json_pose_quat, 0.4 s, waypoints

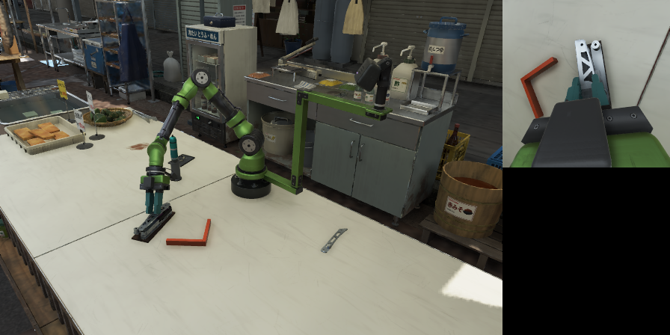R 435 -44 63, 41 42 -81, 46 -86 -21, 23. Camera 954 982 785, -62 -64 -45, -72 69 1
{"arm": {"position": [0.435, -0.044, 0.063], "rotation": [0.168, -0.930, -0.199, -0.258], "gripper": 0.023}}

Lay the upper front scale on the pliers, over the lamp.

{"arm": {"position": [0.433, -0.042, 0.062], "gripper": 0.017}}
